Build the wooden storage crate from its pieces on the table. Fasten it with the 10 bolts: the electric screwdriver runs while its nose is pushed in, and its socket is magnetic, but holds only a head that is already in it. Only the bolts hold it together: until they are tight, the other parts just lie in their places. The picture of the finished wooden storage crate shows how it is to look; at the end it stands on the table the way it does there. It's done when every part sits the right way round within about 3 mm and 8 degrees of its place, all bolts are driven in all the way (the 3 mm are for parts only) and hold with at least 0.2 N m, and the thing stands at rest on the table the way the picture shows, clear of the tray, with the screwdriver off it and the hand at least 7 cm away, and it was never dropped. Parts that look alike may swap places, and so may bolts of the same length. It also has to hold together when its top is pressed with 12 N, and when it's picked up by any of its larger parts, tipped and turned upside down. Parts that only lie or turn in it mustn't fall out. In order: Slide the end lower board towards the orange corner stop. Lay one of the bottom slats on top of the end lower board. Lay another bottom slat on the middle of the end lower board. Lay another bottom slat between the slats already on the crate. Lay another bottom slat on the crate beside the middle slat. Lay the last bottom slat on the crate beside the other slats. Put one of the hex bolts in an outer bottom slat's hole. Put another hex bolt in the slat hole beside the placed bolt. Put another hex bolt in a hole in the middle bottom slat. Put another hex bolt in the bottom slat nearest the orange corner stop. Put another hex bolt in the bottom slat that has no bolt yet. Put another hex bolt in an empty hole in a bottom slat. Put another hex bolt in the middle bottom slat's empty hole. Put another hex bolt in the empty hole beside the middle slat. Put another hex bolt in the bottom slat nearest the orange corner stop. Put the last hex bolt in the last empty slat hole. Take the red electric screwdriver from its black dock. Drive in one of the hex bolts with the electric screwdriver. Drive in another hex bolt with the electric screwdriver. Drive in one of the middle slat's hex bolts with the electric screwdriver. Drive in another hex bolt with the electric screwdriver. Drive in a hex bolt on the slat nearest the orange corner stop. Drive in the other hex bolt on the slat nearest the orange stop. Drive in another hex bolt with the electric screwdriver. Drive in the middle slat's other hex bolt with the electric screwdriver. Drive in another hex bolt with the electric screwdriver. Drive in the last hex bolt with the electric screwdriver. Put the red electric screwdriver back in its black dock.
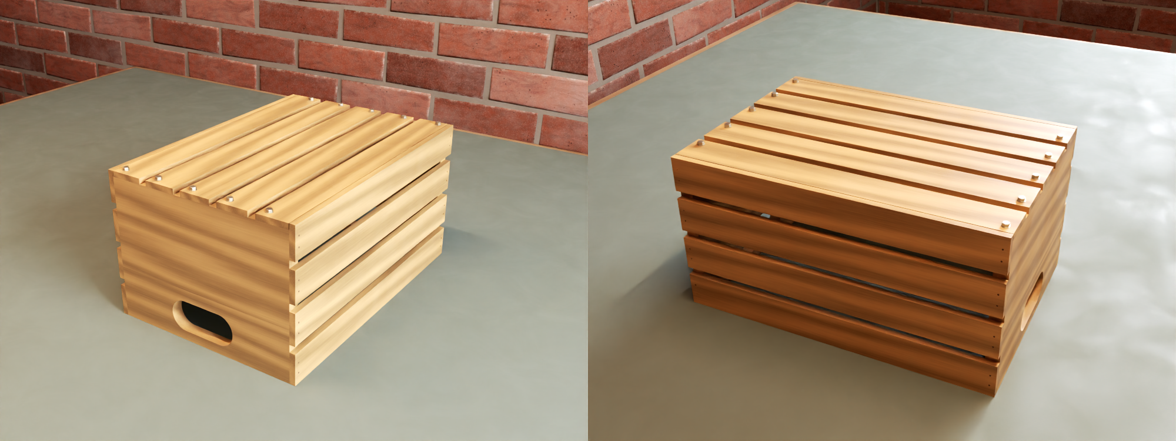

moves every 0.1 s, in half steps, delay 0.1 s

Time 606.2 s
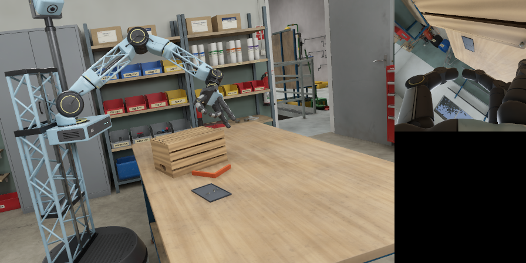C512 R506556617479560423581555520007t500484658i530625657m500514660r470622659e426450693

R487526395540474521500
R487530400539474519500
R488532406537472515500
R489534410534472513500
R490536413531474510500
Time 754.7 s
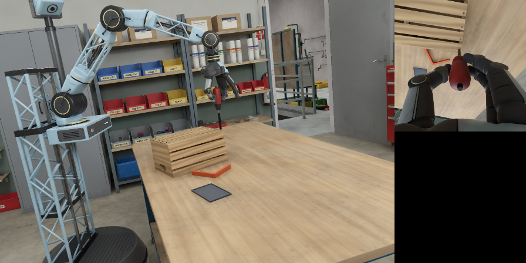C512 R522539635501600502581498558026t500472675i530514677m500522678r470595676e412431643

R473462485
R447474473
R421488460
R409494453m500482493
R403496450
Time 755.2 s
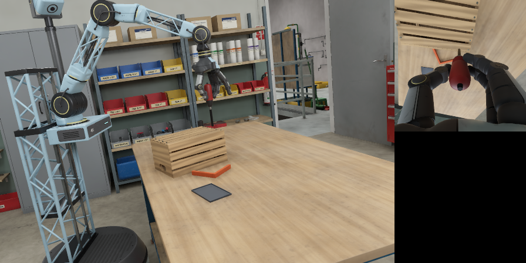C512 R507533627502600502581498558026t500472675i530514677m500522677r470595676e399421642

R402496452
R402496452
R403496450
R405496449
R405496449
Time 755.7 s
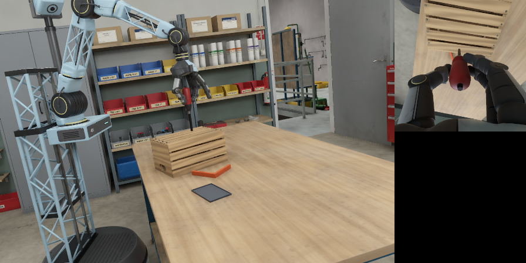C512 R481533614502600502581497558026t500472675i530514677m500522677r470595676e381411640

R405498452
R406498453
R417502459
R433506468
R461516481
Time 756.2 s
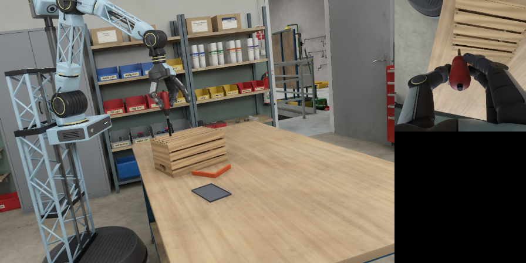C512 R459534602502600502581497558026t500472675i530514677m500522677r470595676e366405641

R485524493
R497518497500500500500
R500506500
hold
hold
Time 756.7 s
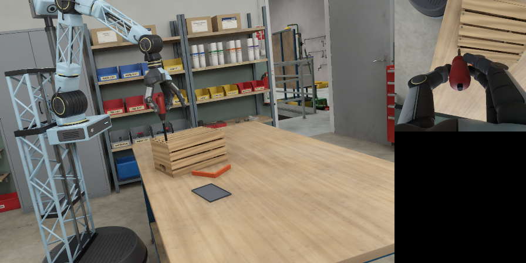C512 R457538601502600502581497558026t500472675i530514677m500522677r470595676e367405640

hold
hold
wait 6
R498500499
R500506497
R500508497
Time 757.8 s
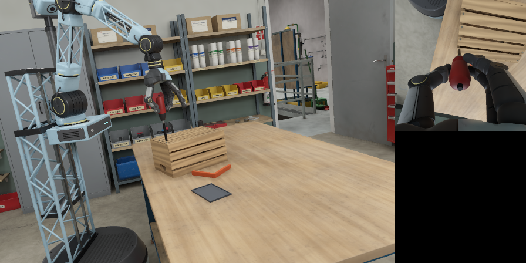C512 R457538601502600502581497558026t500472675i530514677m500522677r470595676e367405640

R500508500
R499508502
R500506500
R500506500
hold
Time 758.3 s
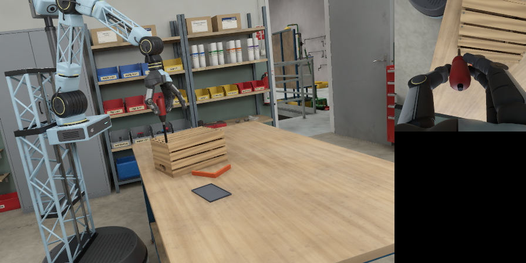C512 R457540601502600502581497558026t500472675i530514677m500522677r470595676e368406639

R499506502i500483493
hold
hold
R500506500
R500508500
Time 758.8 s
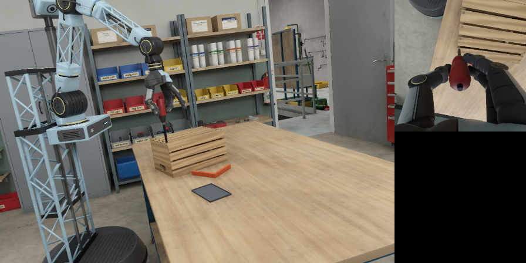C512 R457540601502600502581497558026t500472675i530514677m500522677r470595676e368406639

hold
hold
hold
R499506502
hold
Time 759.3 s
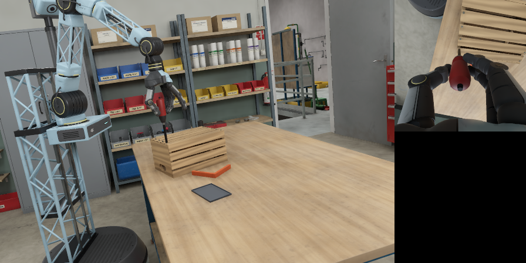C512 R457540601502600502581497558026t500472675i530514677m500522677r470595676e368406639

R500508500
hold
R500506500
hold
R499506502
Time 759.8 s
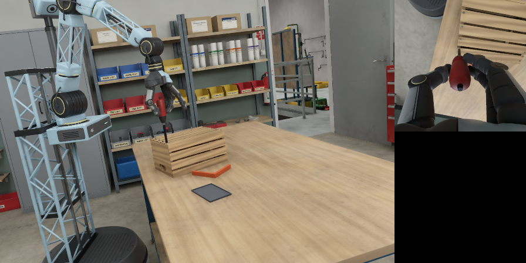C512 R457540601502600502581497558026t500472675i530514677m500522677r470595676e369406639

hold
R500508500
hold
hold
hold
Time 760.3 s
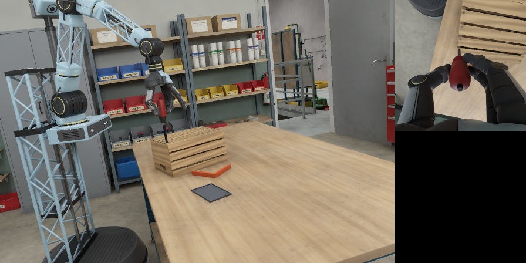C512 R457541601502600502581497558026t500472675i530514677m500522677r470595676e369406639

hold
hold
hold
R499508502
hold
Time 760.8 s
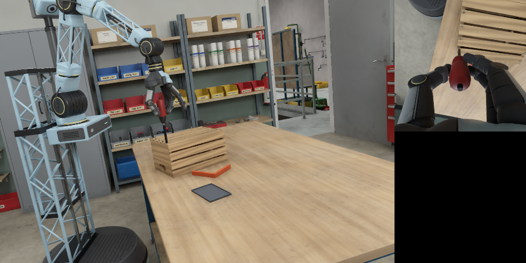C512 R457541601502600502581497558026t500472675i530514677m500522677r470595676e369406639

hold
hold
hold
hold
R500508500
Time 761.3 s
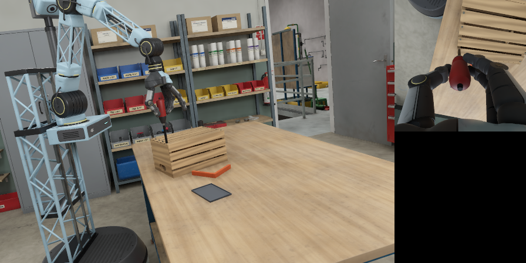C512 R457541601502600502581497558026t500472675i530514677m500522677r470595676e369406639

hold
hold
hold
hold
hold
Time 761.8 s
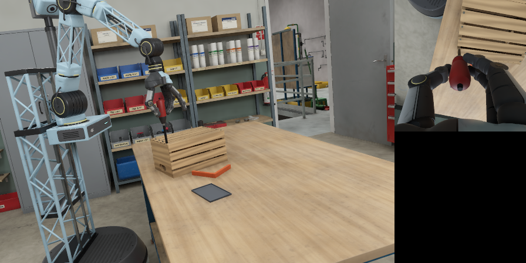C512 R457541601502600502581497558026t500472675i530514677m500522677r470595676e369406639

R500508500
hold
hold
hold
Rm500482494
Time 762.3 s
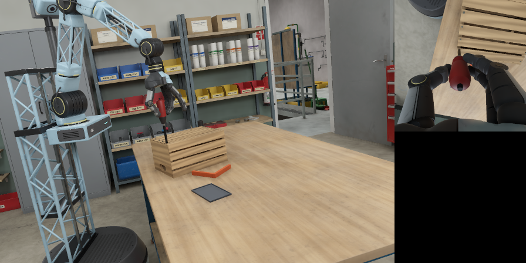C512 R457542601502600502581497558026t500472675i530514677m500522677r470595676e369406639

hold
hold
R500508500
hold
hold
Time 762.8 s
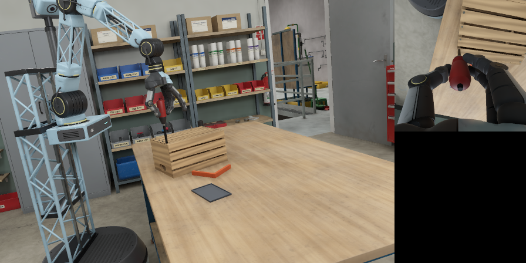C512 R457542601502600502581497559026t500472675i530514677m500522677r470595676e369406639

hold
hold
hold
hold
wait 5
Re506502505
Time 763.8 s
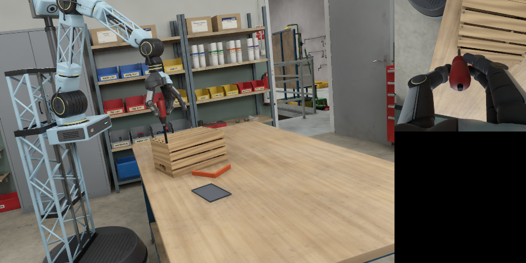C512 R457542601502600502581497558026t500472675i530514677m500522677r470595676e369406639

R500504500
R499498502
R498492499
R498488499
R500488500
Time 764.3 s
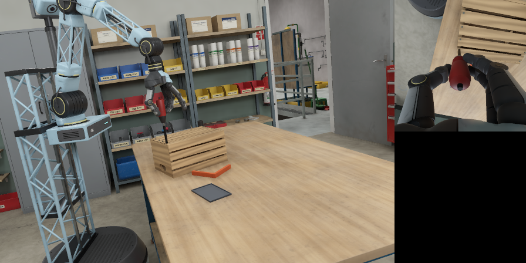C512 R457540601502600502581497558026t500472676i530514678m500522678r470595676e369406640

R500488500t500523491
hold
R500498500
hold
hold
hold
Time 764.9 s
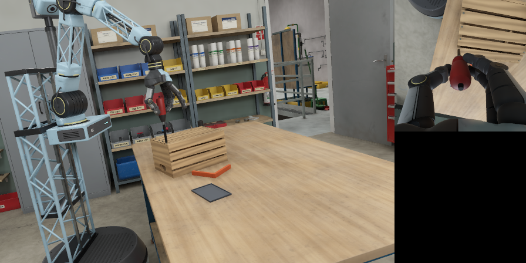C512 R457539601502600502581497558026t500472675i530514678m500522678r470595676e368406640

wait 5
R497492503
R494480510
R488476521
R478484536
R477498540m500482493
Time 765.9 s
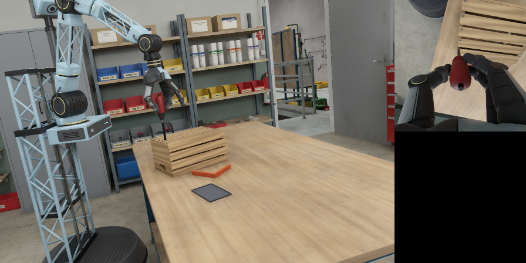C512 R455536604502600502581497558026t500472675i530514678m500522678r470595676e364404644

R481506531
R490508518
hold
hold
hold
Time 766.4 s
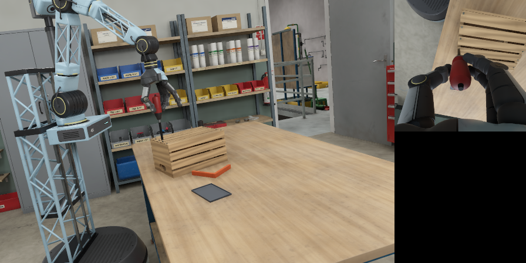C512 R452537610502600502581497558026t500472675i530514678m500522678r470595676e361403645

R500498500
hold
hold
hold
Ri500482492
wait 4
R500500503
R500506503
R500508503
R500508500
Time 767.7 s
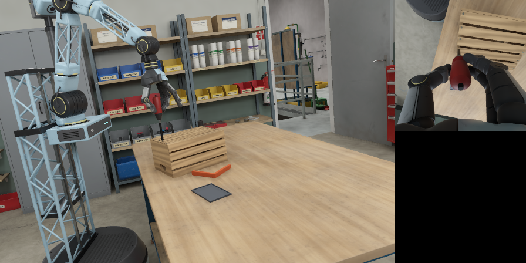C512 R452539610502600502581497558026t500473675i530514678m500522678r470595676e362403645

R500508500
hold
R500506500
R499506502t500522492
hold
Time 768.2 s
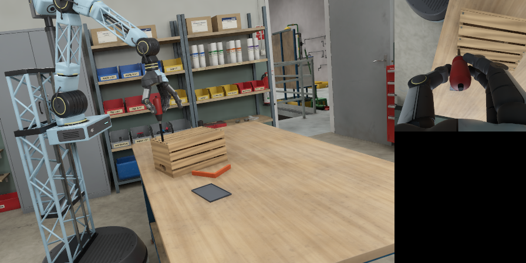C512 R452540610502600502581497558026t500473675i530514678m500522678r470595676e363403645

R500506500
hold
hold
R497506500
hold
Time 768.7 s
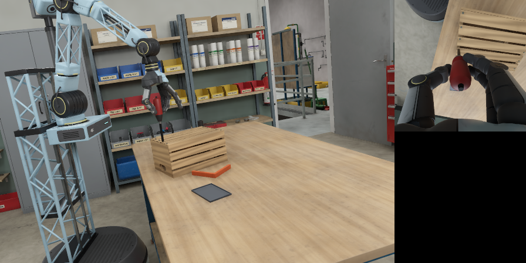C512 R452540610502600502581497558026t500473675i530514678m500522678r470595676e363404645

hold
R500506500
hold
hold
R499506502
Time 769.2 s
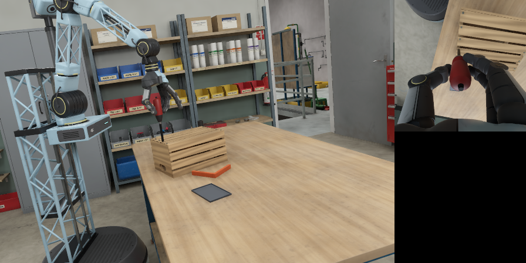C512 R452540610502600502581497558026t500473675i530514678m500522678r470595676e363404645

R499508502
hold
R498506499
hold
hold
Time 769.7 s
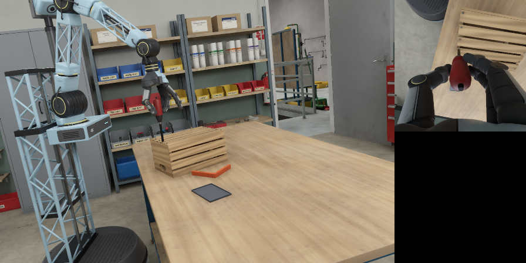C512 R452541610502600502581497558026t500473675i530514678m500522678r470595676e363404645

R499508502
hold
hold
hold
hold
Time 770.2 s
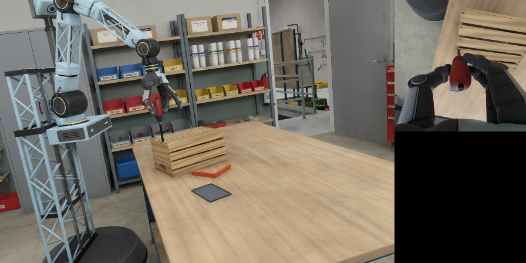C512 R452541611502600502581497558026t500473675i530514678m500522678r470595676e364404645

hold
R500508500
hold
hold
hold
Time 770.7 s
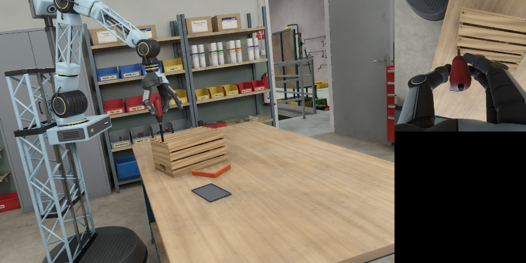C512 R452541610502600502581497558026t500473675i530514678m500522678r470595676e364404644

hold
hold
R497508500
hold
hold
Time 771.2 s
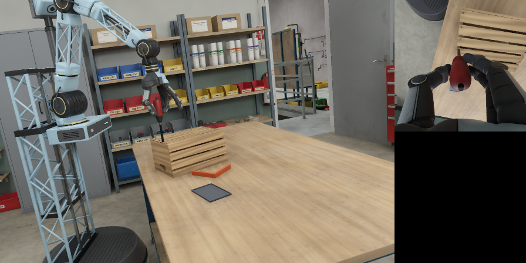C512 R452541610502600502581497558026t500473675i530514678m500522678r470595676e364404644

hold
R500508500
hold
hold
hold
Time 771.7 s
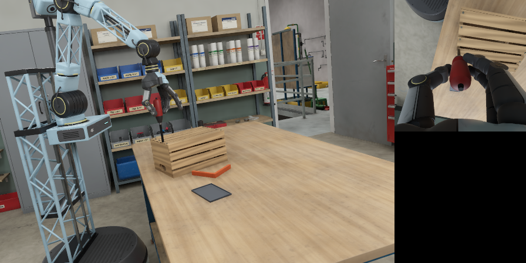C512 R452541610502600502581497558026t500473675i530514678m500522678r470595676e364404644

hold
hold
hold
R499508502
hold
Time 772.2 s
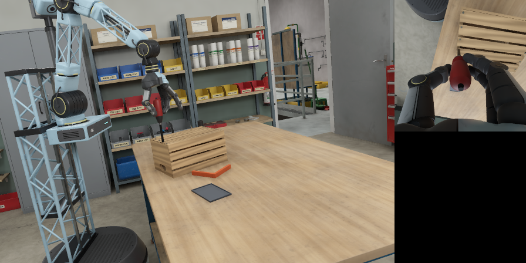C512 R452542610502600502581497558026t500473675i530514678m500522678r470595676e364404644

hold
R498508499
hold
hold
hold
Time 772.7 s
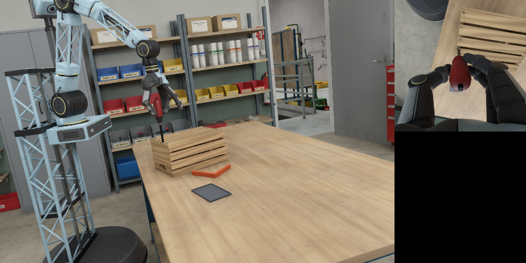C512 R452542610502600502581497559026t500473675i530514677m500522677r470595676e364404644

hold
hold
R499508502
hold
hold
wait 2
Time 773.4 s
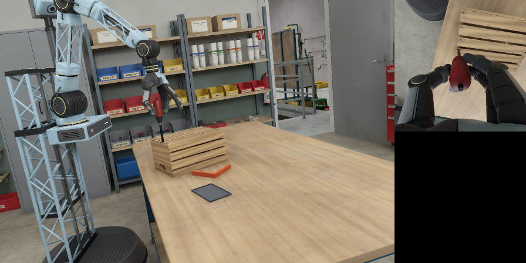C512 R452542610502600502581497558026t500473675i530514677m500522677r470595676e364404644

hold
Re509502505
R500506500
R500500500
R498492499
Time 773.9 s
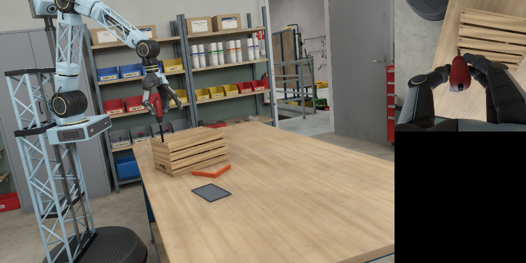C512 R452542611502600502581497559026t500473675i530514677m500522677r470595676e364404645

R498488499
R500488500
hold
hold
hold
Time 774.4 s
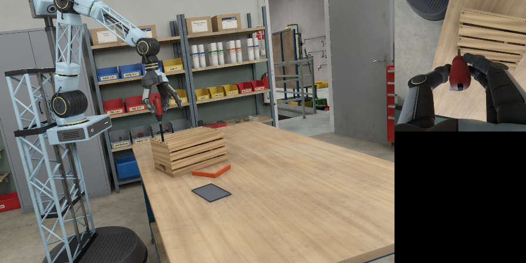C512 R452539610502600502581497558026t500472675i530514678m500522677r470595676e363403646

hold
hold
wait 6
R496488505
R491478511
R482478524
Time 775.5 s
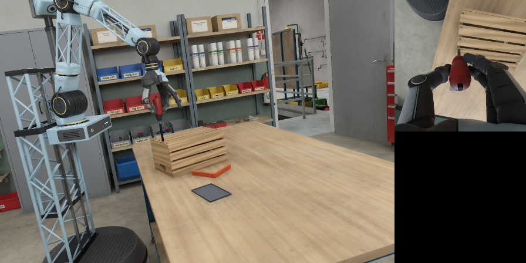C512 R451538611502600502581497558026t500472675i530514678m500522677r470595676e361403647

R475490539
R475500539
R482508527
R491508514
R496504505502500501500
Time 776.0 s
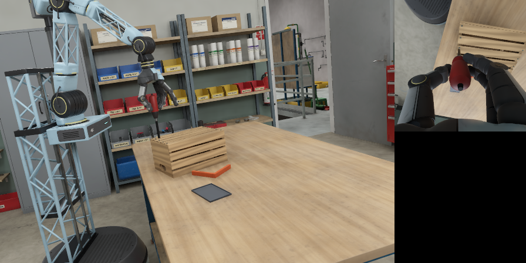C512 R446537619502600502581497558026t500472675i530514678m500522677r470595676e356401650

R499498502
hold
hold
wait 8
R500502500
R502506501
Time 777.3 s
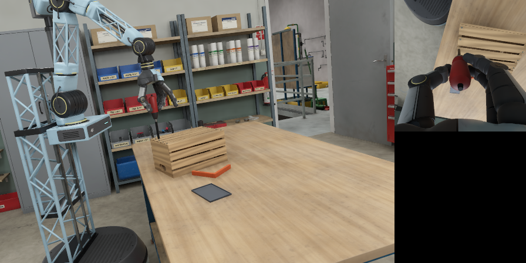C512 R446538619502600502581497558026t500472675i530514678m500522677r470595676e356401650

R502508501
R500508500
R500508500
hold
hold
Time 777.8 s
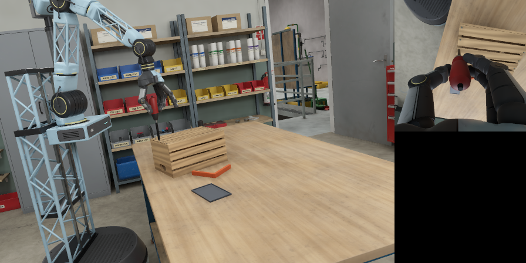C512 R446539619502600502581497558026t500472675i530514677m500522677r470595676e357401650

R498506499
hold
R500506500
hold
hold
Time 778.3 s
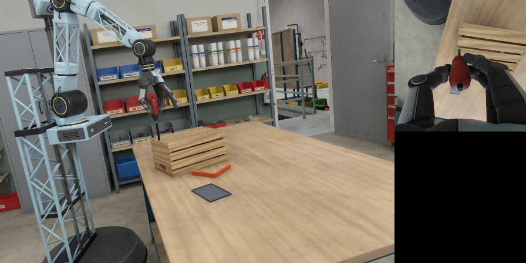C512 R446540619502600502581497558026t500472675i530514677m500522677r470595676e358402649

R500506500
hold
R500506500
R500506500
hold
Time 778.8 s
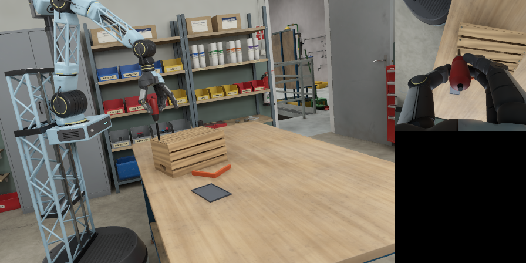C512 R446540619502600502581497558026t500472675i530514677m500522677r470595676e358402649

hold
R498508499
hold
R500506500
hold
